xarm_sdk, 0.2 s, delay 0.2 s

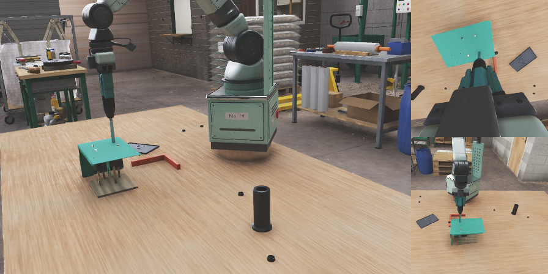R 353 309 282, 1 -2 -100, 69 -73 2, 34. Camera -294 1335 479, 30 -91 -29, -95 -30 -5
arm.set_servo_cartesian([352.6, 309.4, 282.3, 178.9, 0.4, 43.5])
arm.set_gripper_position(304)

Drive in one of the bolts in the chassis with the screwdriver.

arm.set_servo_cartesian([352.6, 309.4, 279.3, 178.9, 0.4, 43.4])
arm.set_gripper_position(1)
